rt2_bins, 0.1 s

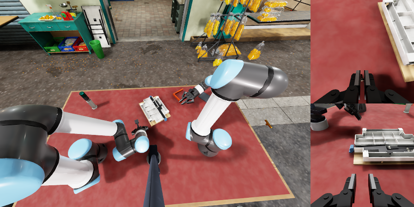R 416 -278 111, -36 80 -47, 91 41 0, 20. L 215 100 69, 63 16 -76, 28 -96 3, 6. Camera -89 -5 852, 56 -4 -83, -6 -100 0

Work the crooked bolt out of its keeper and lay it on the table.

0 128 128 128 128 128 128 195 127 129 121 130 128 127 245
